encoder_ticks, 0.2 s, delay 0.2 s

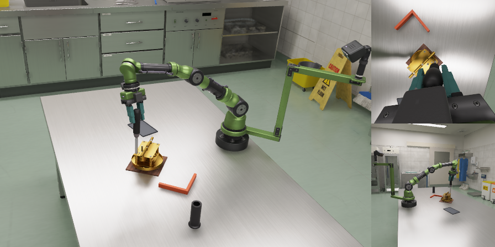R joints 47 49 8 32 -36 129 -149, 425 -331 266, 13 25 -96, 89 -46 0, 38. Camera 1715 333 1079, -82 -28 -50, -36 93 7
2580,2603,2141,2417,1639,3516,358,38

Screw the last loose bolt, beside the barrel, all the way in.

2580,2605,2142,2424,1643,3504,365,0
